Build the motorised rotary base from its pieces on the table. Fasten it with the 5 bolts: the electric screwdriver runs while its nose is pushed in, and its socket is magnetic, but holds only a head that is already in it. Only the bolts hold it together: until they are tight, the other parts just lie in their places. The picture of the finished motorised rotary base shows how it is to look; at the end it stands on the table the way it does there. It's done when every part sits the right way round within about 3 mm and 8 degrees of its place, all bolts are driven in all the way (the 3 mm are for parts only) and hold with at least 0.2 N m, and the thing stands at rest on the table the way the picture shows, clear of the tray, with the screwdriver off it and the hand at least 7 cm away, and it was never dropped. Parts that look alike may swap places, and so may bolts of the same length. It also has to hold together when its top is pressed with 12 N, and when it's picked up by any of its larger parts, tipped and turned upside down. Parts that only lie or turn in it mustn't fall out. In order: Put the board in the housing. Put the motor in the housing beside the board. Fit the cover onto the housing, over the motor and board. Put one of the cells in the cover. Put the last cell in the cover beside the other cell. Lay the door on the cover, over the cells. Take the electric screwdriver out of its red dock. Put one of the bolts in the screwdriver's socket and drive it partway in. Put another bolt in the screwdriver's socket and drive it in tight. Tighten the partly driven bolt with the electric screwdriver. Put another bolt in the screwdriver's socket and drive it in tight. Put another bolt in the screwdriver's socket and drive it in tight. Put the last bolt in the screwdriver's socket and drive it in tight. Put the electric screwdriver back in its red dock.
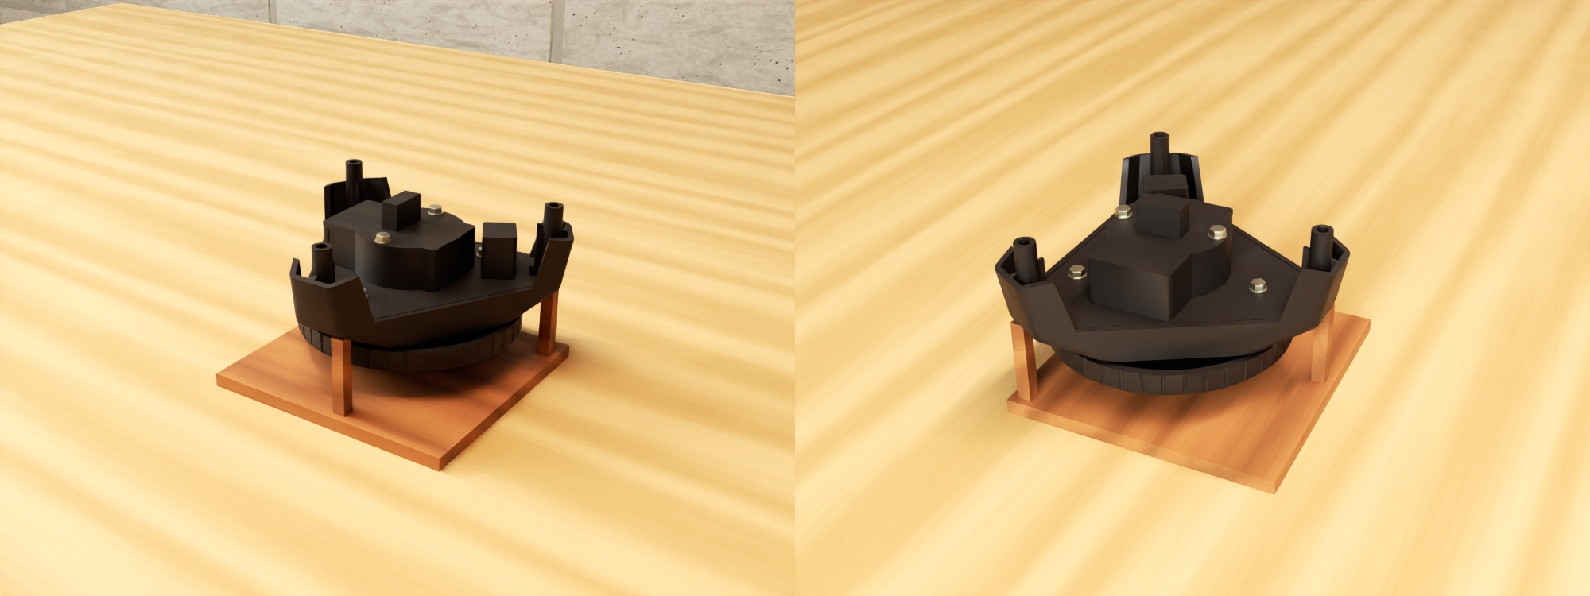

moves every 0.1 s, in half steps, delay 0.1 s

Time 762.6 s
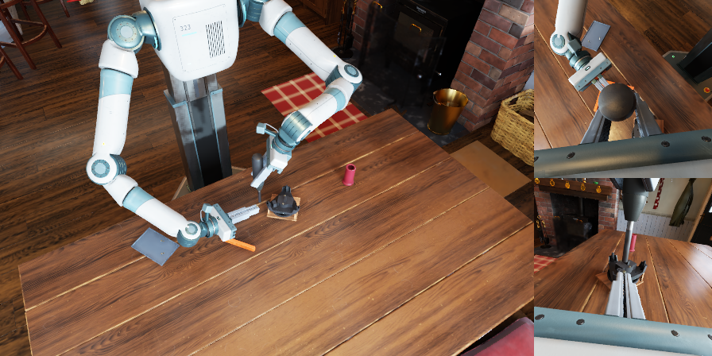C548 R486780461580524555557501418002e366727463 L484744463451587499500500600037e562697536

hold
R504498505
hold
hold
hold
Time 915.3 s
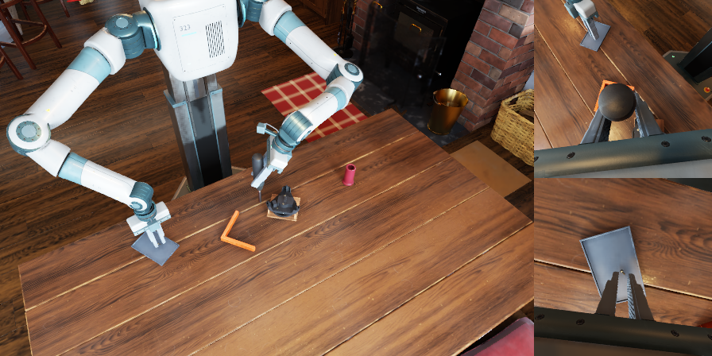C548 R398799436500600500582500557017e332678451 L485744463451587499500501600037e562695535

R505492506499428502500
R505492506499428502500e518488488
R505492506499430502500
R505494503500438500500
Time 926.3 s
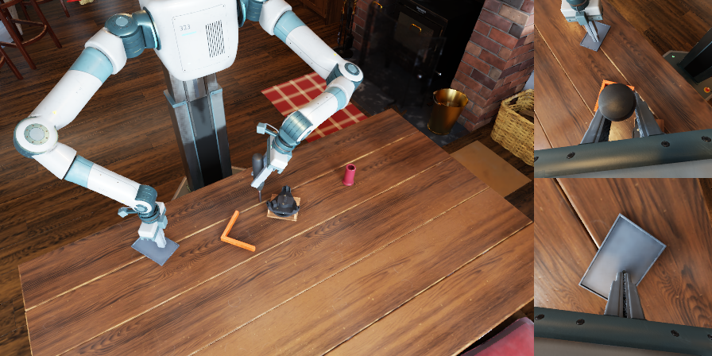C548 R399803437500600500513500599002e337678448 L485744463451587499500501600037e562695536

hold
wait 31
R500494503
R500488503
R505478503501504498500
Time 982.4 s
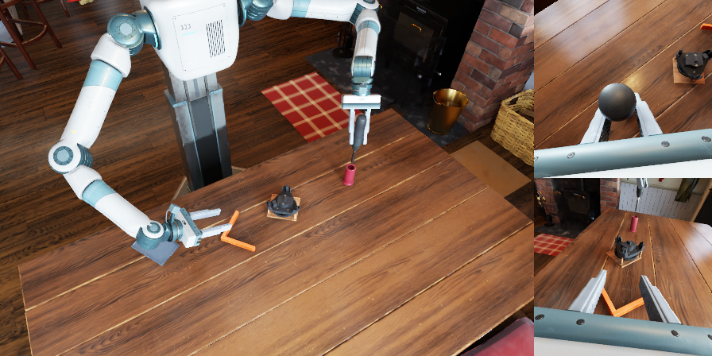C548 R458773444575542551556501417064e346709457 L578746508500587451400500501037e589678625

L497526500
L497540500
L497552500
L497564500e497524488
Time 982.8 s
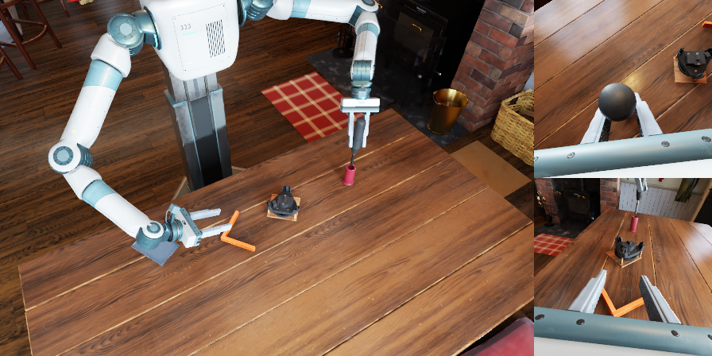C548 R458773444575542551556501417064e346709457 L578751508499587451400500501037e589680625

L496568502
L499566502
L498560503
L498548503
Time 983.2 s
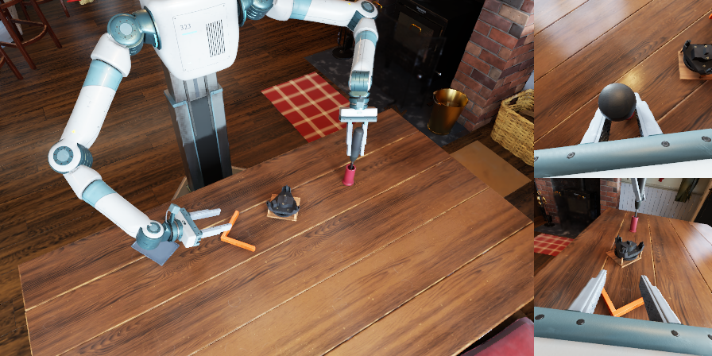C548 R458773444575542551556501417064e346709457 L578762508499587451400500501037e588684623

L498534503
L496520502
hold
hold
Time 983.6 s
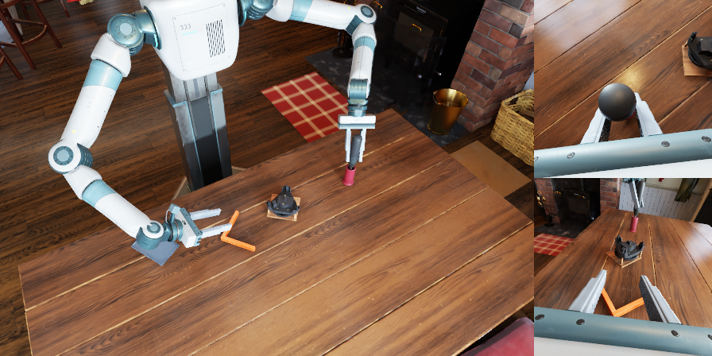C548 R458773444575542551556501417064e346709457 L578769508499587451400500501037e588687622

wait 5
L499496502
L499498502
L499500502
L498502503
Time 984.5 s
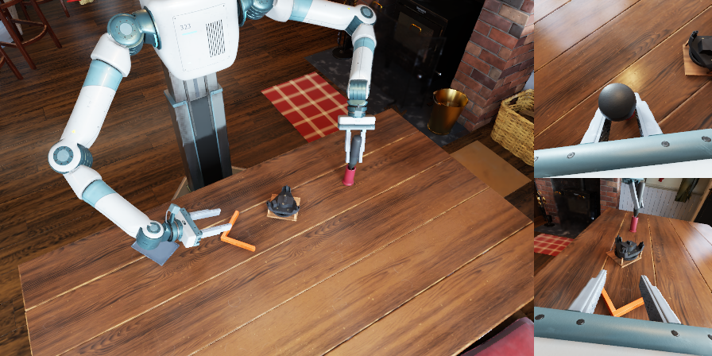C548 R458773444575542551556501417064e346709457 L578770508500587451400500501037e587687622

L498504503
L498508503
L499508502
L499510502
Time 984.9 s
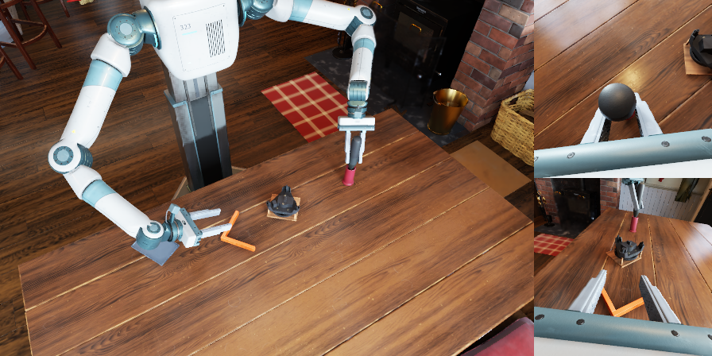C548 R458773444575542551556501417064e346709457 L578771508500587451400500501037e587688622

L499508502
L498508503
L499506502
L497506500
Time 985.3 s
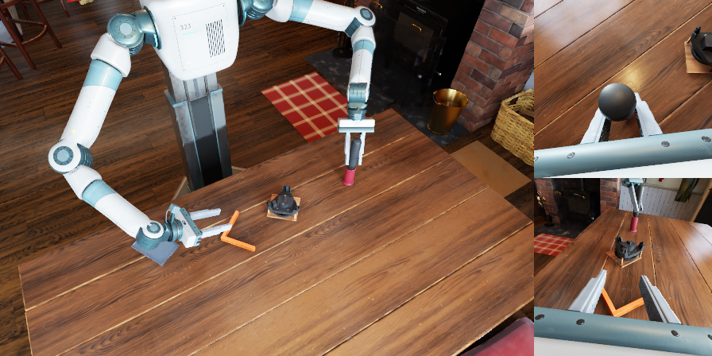C548 R458773444575542551556501417064e346709457 L578774508499587451400500501037e587689622

L499496502
hold
hold
hold
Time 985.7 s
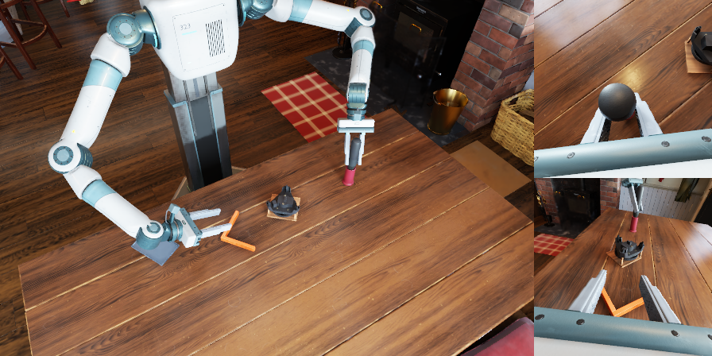C548 R458773444575542551556501417064e346709457 L578774508500587451400500501037e587689622

hold
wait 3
L498498499500500500527
hold
hold
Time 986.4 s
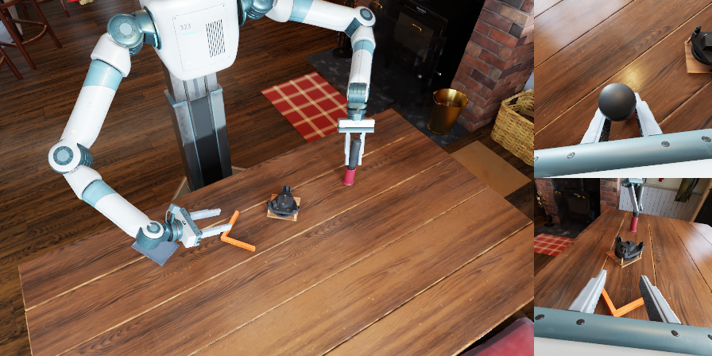C548 R458773444575542551556501417064e346709457 L578774508499587451400500501037e587689622

hold
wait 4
L498496503
L499494509
L500488517
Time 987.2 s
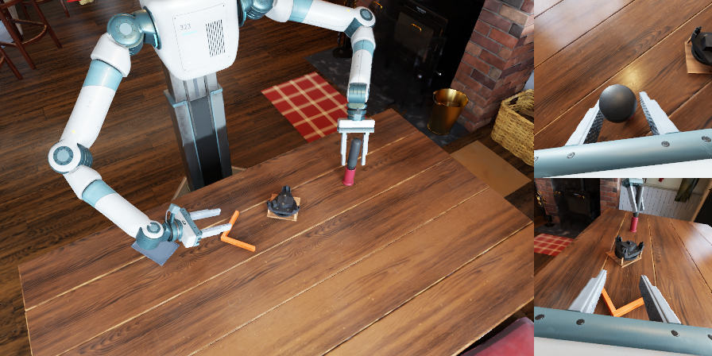C548 R458773444575542551556501417064e346709457 L578774508499587451400500501064e587689621

L499478532
L499468546
L498460558
L499458563
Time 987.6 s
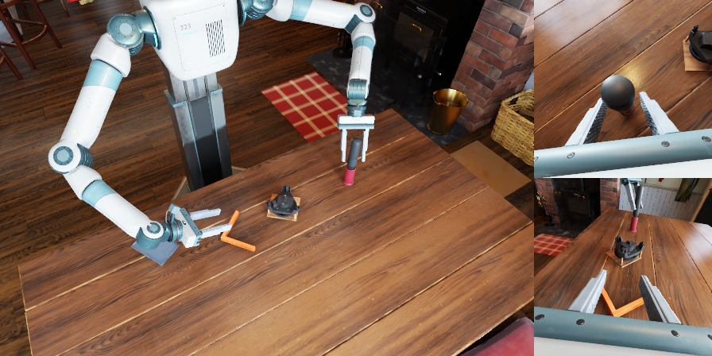C548 R458773444575542551556501417064e346709457 L578771512500587451400500501064e587686625

L499458563
L498462560
L498470548
L498478533
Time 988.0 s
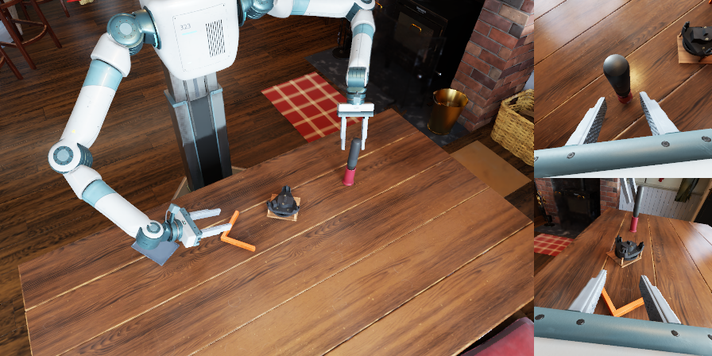C548 R458773444575542551556501417064e346709457 L578765522500587451400500501064e587677634

L497486518
hold
hold
hold
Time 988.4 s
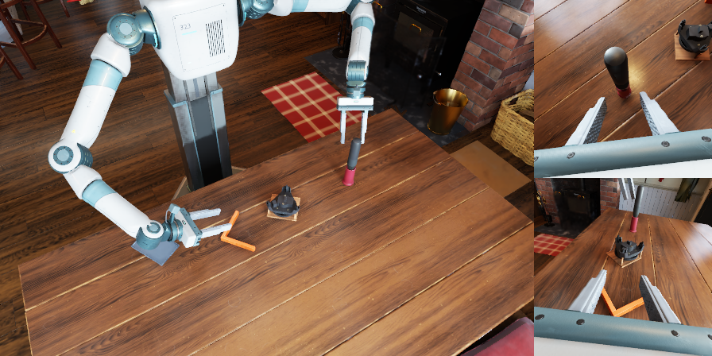C548 R458773444575542551556501417064e346709457 L578762526500587451400500501064e586673638

hold
hold
hold
L499498502
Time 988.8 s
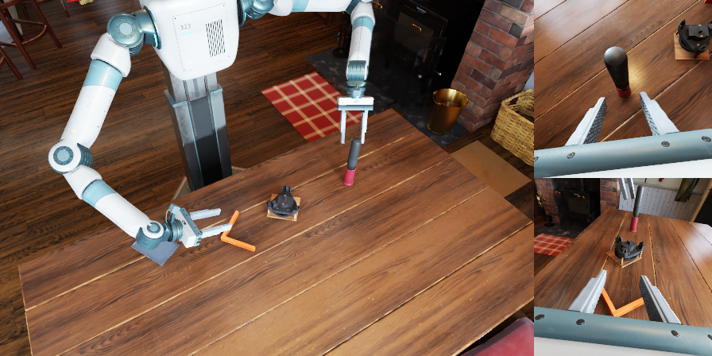C548 R458773444575542551556501417064e346709457 L578762526499587451400500501064e586673638

hold
hold
hold
hold
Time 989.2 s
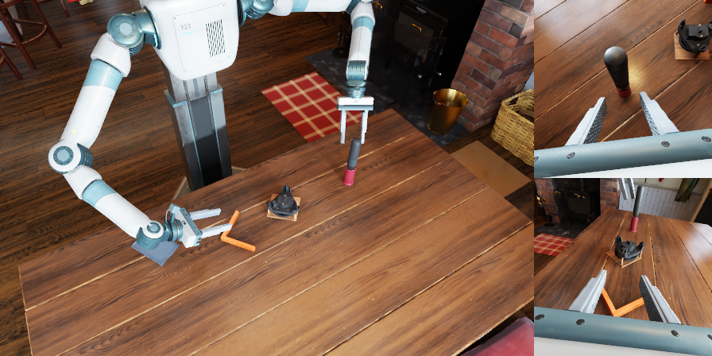C548 R458773444575542551556501417064e346709457 L578762526499587451400500501064e586673638

done
